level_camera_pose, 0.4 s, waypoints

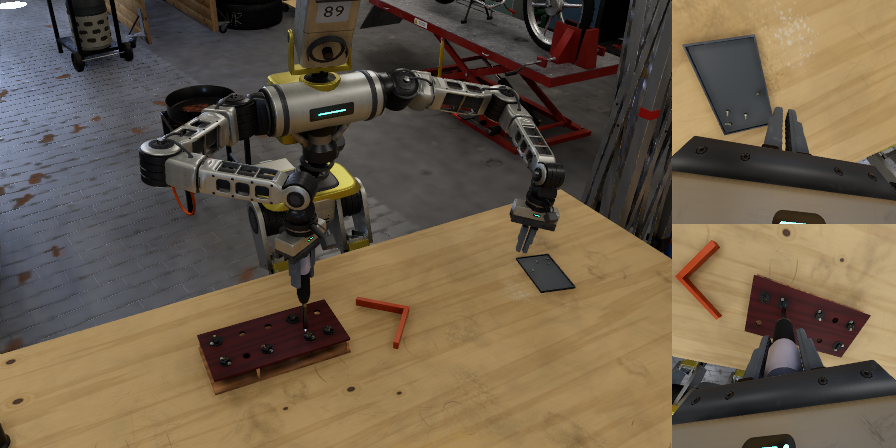R -67 827 1059, 0 100 1, -58 1 -82, 34. L 490 961 1358, -17 98 -8, -97 -16 18, 6. Base. Camera 1794, 0 55 84, 100 0 0
R483707515500600501442501418034 L623740589483598492403484518006 B500500500

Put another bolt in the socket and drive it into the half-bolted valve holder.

R483707515500600500442500418025 L636747597499600499400499503008
